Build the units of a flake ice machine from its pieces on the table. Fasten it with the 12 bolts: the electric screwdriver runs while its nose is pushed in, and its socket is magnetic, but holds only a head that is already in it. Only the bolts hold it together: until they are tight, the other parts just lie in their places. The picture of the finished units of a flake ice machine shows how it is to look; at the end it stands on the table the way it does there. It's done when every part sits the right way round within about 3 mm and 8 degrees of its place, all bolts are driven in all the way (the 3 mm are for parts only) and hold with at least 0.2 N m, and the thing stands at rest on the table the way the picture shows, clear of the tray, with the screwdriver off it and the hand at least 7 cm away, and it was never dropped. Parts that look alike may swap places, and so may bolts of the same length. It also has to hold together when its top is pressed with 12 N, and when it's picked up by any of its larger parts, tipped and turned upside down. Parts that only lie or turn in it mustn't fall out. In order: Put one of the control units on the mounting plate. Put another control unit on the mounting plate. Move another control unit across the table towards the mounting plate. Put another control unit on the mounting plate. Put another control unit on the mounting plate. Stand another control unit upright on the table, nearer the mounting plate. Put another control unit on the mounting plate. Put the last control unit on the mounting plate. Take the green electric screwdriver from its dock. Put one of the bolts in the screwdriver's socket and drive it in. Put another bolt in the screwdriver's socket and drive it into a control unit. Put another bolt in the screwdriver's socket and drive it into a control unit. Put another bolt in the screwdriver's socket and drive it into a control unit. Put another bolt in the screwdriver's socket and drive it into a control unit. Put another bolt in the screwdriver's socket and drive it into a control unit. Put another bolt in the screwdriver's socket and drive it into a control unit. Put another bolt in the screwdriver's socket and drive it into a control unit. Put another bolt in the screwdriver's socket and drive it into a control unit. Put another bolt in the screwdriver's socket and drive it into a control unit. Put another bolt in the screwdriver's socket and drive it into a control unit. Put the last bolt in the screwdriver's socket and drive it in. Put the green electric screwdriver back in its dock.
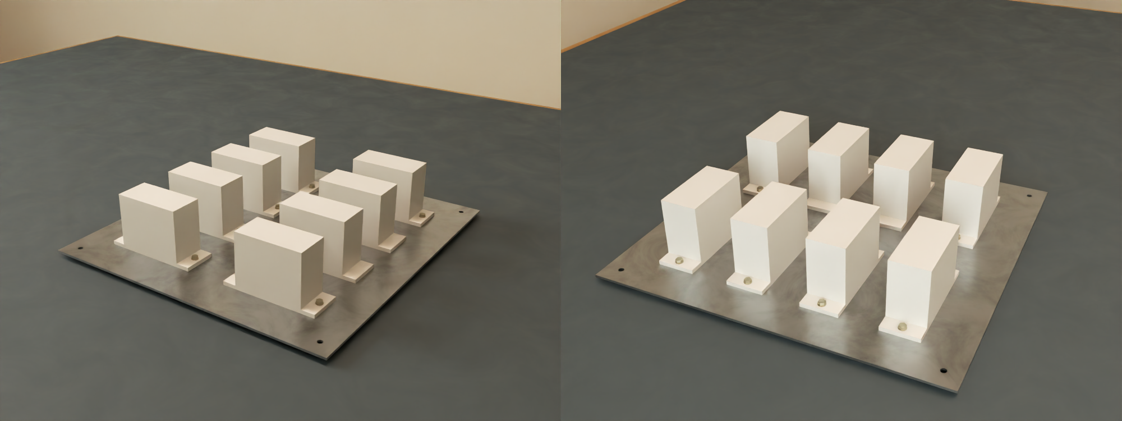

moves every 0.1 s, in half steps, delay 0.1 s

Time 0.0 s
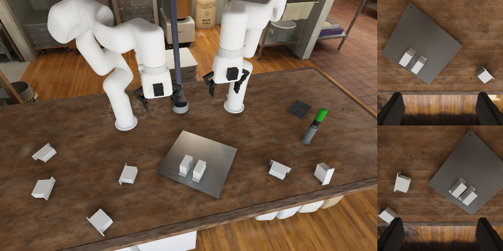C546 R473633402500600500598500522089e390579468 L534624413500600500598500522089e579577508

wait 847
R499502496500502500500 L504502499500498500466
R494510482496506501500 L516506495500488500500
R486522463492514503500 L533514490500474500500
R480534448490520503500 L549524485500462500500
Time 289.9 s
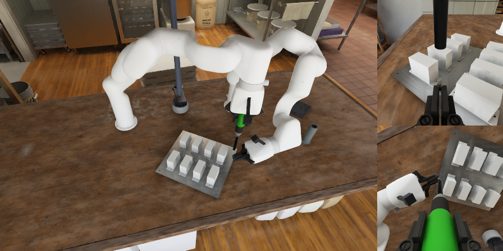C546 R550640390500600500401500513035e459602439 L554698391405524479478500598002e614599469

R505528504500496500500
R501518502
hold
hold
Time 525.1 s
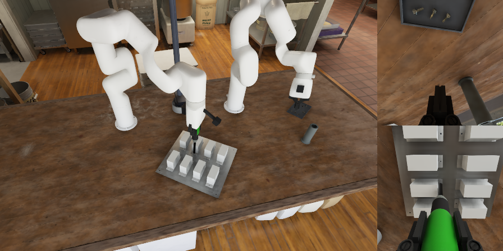C546 R508672409502600501458502409035e420577461 L651694473497591458585480451000e567576496

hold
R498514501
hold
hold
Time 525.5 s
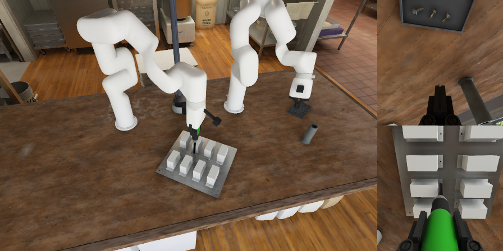C546 R508672409502600501458502409035e420577461 L651694473497591458585480451000e567576496

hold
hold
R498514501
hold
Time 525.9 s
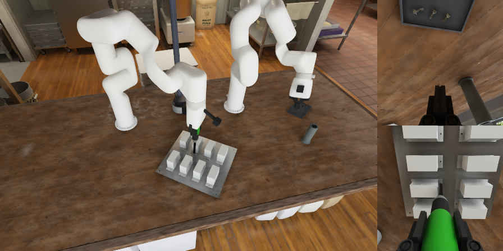C546 R508672409502600501458502409035e421577461 L651694473497591458585480451000e567576496

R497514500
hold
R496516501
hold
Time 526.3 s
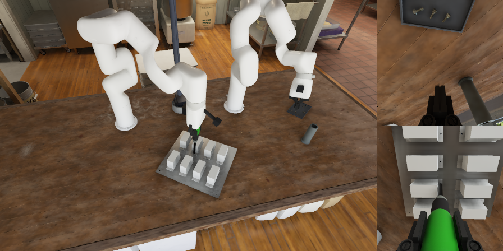C546 R508672409502600501458502409035e421577461 L651694473497591458585480451000e567576496

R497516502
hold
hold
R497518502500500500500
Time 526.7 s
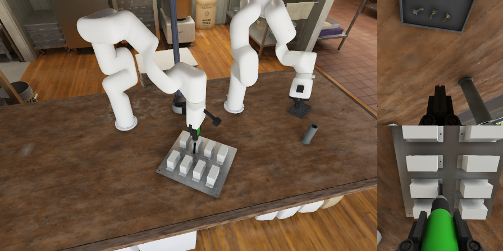C546 R508673409502600501458502409035e420577461 L651694473497591458585480451000e567576496

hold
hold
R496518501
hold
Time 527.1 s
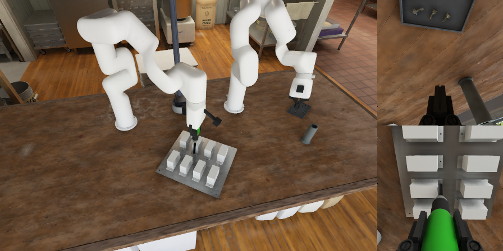C546 R508673409502600501458502409035e421577461 L651694473497591458585480451000e567576496

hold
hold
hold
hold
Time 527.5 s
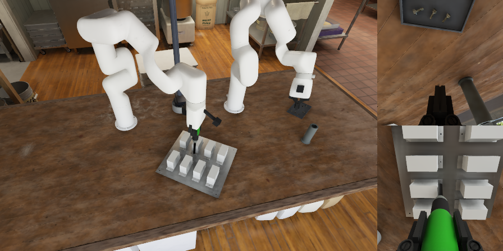C546 R508673409502600501458502409035e421577461 L651694473497591458585480451000e567576496

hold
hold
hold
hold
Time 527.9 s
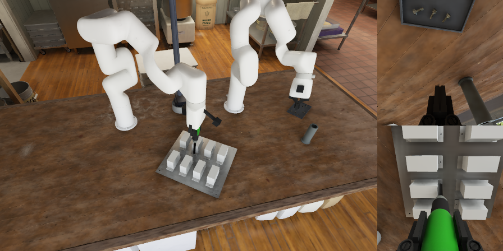C546 R508673409502600501458502409035e421577461 L651694473497591458585480451000e567576496

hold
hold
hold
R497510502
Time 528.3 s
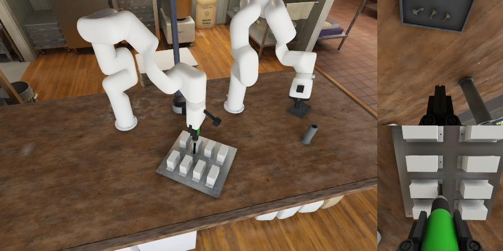C546 R508673409503600501458502409034e421577461 L651694473497591458585480451000e567576496

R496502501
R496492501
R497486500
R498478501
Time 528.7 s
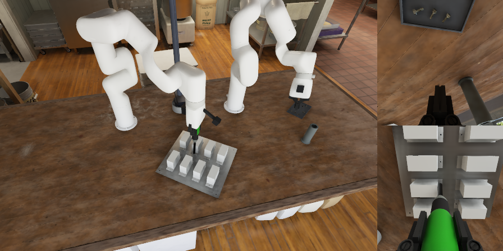C546 R508672409503600500458502409034e420577461 L651694473497591458585480451000e567576496

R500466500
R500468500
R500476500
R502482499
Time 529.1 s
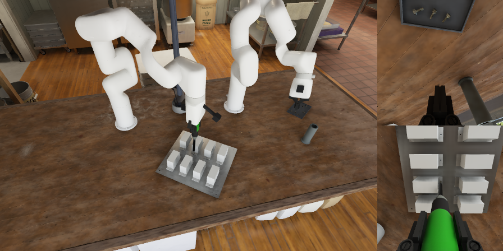C546 R508666409502600501458502409034e419577462 L651694473497591458585480451000e567576496

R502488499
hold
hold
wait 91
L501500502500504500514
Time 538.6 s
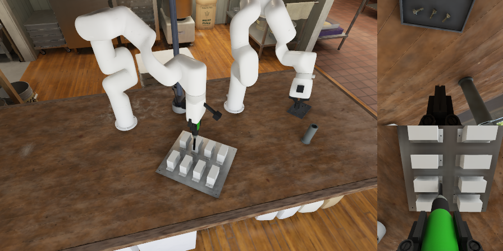C546 R508665409502600501458502409034e418577463 L651694473497591458585480451000e567576496

L505502509500514500508
L508502517501526502500
L510504523502538503500
L514504525505548504500
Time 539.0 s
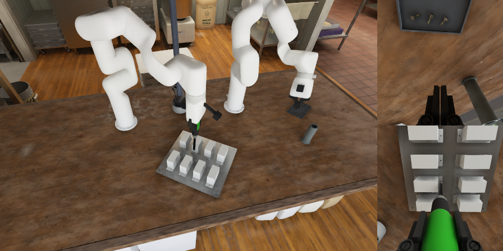C546 R508665409502600501458502409034e418577463 L652694475492591459579481442006e571576498

L513504530505552504500
L516502533504554502500
L517504535506556501500
L516504531507554502500
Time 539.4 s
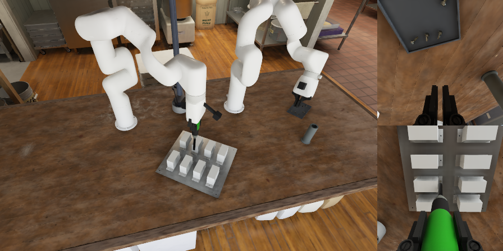C546 R508665409502600501458502409034e418577463 L655695481477592468552484416006e582577501

L519504531506556501500
L517506532507556499500
L516504531507556499500
L517502532506556498500
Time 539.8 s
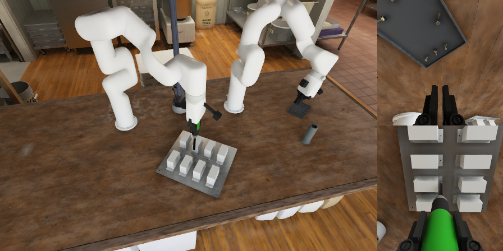C546 R508665409502600501458502409034e418577463 L658696488466593484513488402006e591579503

L519502534506554498500
L517506532506556498500
L520506532506556498500
L520504532505554496500
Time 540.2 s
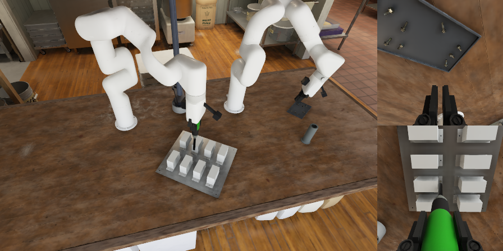C546 R508665409502600501458502409034e418577463 L662696496465594503471492405006e595580504

L519502531504556495500
L518502529504556495500
L518506529504554495500
L518506529504550495500
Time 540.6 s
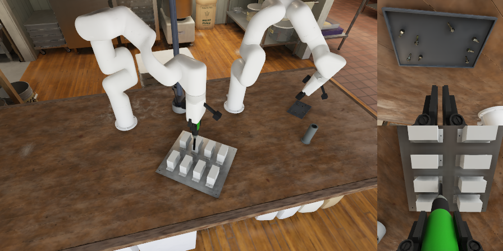C546 R508665409502600501458502409034e418577463 L666697502472594518435496424006e596580504

L517506525504544495500
L515508519502534496500
L508514514502522499500
L503518508502514499500
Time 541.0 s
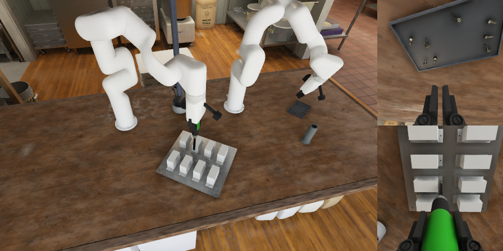C546 R508665409502600501458502409034e418577463 L670699508483595528414499450006e595580503

hold
hold
hold
hold
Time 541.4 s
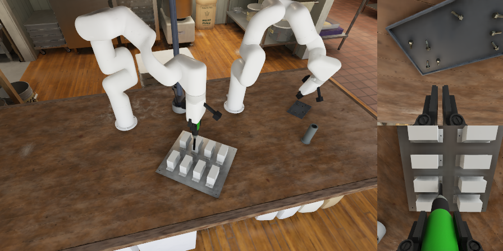C546 R508665409502600501458502409034e418577463 L671701509485594529411500455006e596580504

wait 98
L500502500
L501512502
L501522502
L501528502
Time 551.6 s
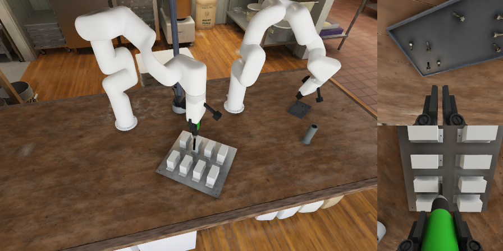C546 R508665409502600501458502409034e418577463 L671703509485594529411500455006e596580504

L502530499
L500528500
L498526501
L498520501
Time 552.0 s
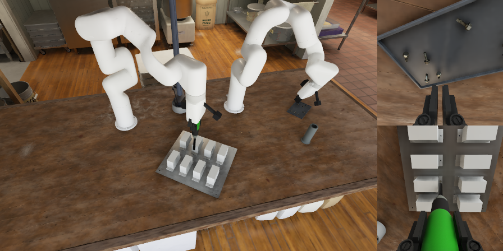C546 R508665409502600501458502409034e418577463 L671709509485594529411500455006e601582505

L498516501e510506510
L500508500
L500504500
L498504497
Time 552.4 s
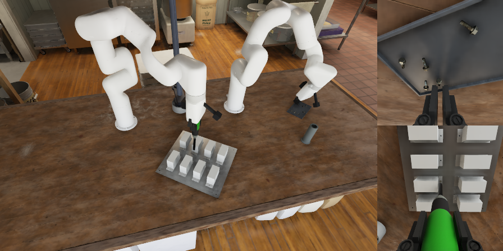C546 R508665409502600501458502409034e418577463 L671712509485594529411500455006e603583506

L497504500
L499506498
L500506500
L500504500
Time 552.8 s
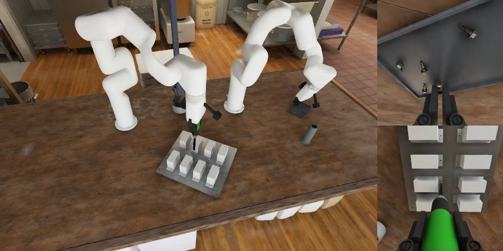C546 R508665409502600501458502409034e418577463 L671713509485594529411500455006e603583506

hold
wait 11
L500504500500498500495
hold
hold
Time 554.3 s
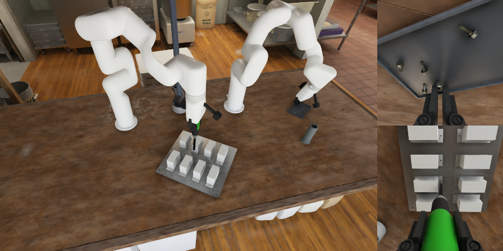C546 R508665409502600501458502409034e418577463 L671713509485594529411500454006e604583506

hold
hold
hold
hold
L499498498
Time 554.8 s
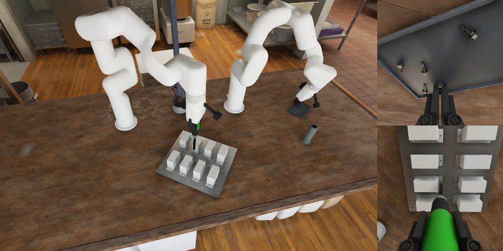C546 R508665409502600501458502409034e418577463 L671713509485594529411500454003e604583506

hold
L500504500
hold
hold
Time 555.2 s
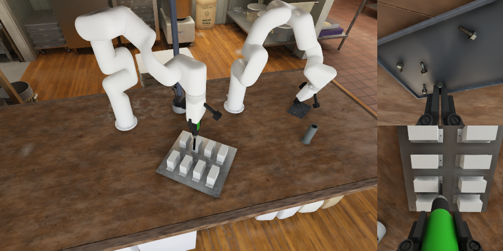C546 R508665409502600501458502409034e418577463 L671713509485594529411500454002e604583506

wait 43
L498494501
L496476498500502500500
L487460487499506498500
L469456466496516498500
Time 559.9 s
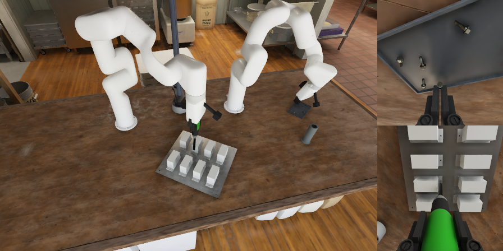C546 R508665409502600501458502409034e418577463 L670709508486595529410500456002e602583506

L448470446496524501500
L439482431496528498500
L432492426494532499500
L429496428494532499500
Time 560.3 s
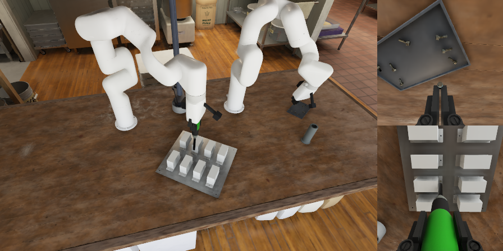C546 R508665409502600501458502409034e418577463 L659703496492596528404500473002e587578501

L429500431492532499500
L428500430490532500500
L428500427488532501500
L429498428486532501500
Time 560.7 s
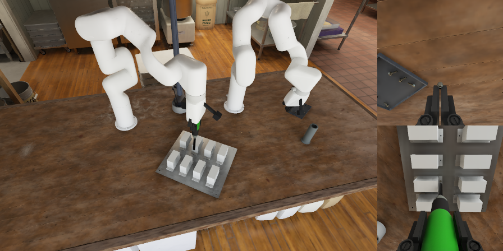C546 R508665409502600501458502409034e418577463 L643703480499597524400500498002e571576497

L429496428481532502500e427508514
L429494428480532503500
L428494427481532505500
L426496424481532508500
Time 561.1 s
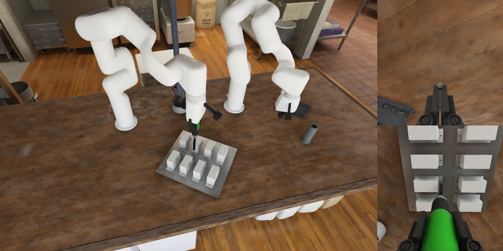C546 R508665409502600501458502409034e418577463 L627702464503599511403500522002e555578500

L427498425480532510500
L429500428479532512500
L431496427476532511500
L432494429474532515500e517498522
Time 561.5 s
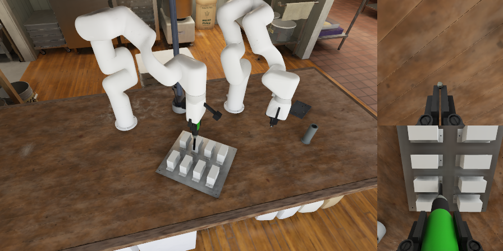C546 R508665409502600501458502409034e418577463 L612702448498600497411500545002e551579508

L428494424472532519500
L429494421473532521500
R499488498 L429494421474532522500
R499468498 L429494421476532524500
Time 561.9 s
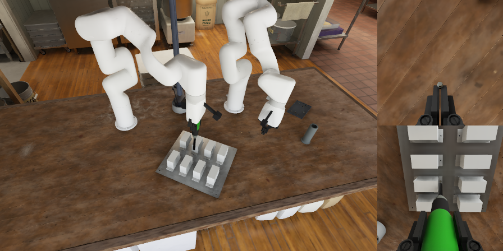C546 R508665409502600501458502409034e418577463 L596701432482596480425500566002e557578511

R502444496 L430496426477532526500
R504426495500502500500 L426496424475532530500
R517424489500508500500 L424496425476532534500
R541436481500520500500 L424494425477532538500
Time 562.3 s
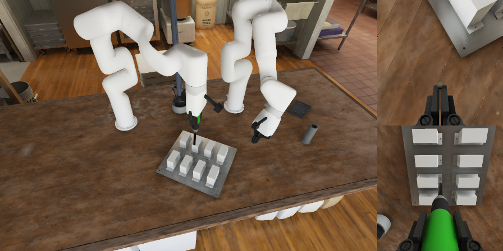C546 R509652408503600500456502410034e417576464 L580700416458586472443500583002e568576502

R559462475501528502500 L431492427478530540500
R569476472500532500500 L432494429481530540500
R572480469497534500500 L440496435485528537500
R574486471497534500500 L446496446489524531500
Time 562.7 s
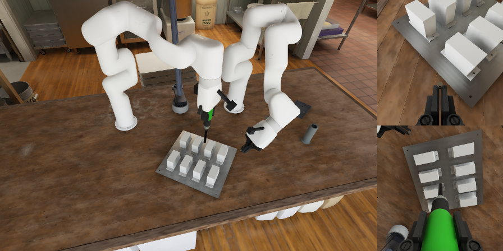C546 R522644402503600500438501421034e425578456 L564699401430566473464500593002e579579485

R574486471499534498500 L457494457491518527500e543530441
R574486471499534498500 L469496466494514522500
R571486468499532498500 L482498476497510512500
R568486470497530500500 L493498488499504506500
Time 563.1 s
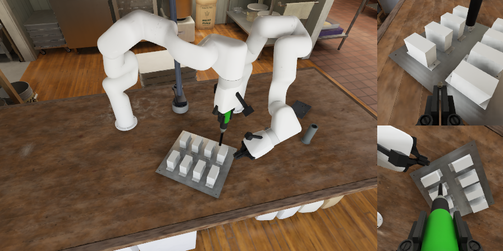C546 R538641396502600498420501440034e439585447 L555698392416551481477500597002e587585472

R559490472497528500500 L500498497500500503500
R550504479499524498500
R533522484499516498500
R515528493
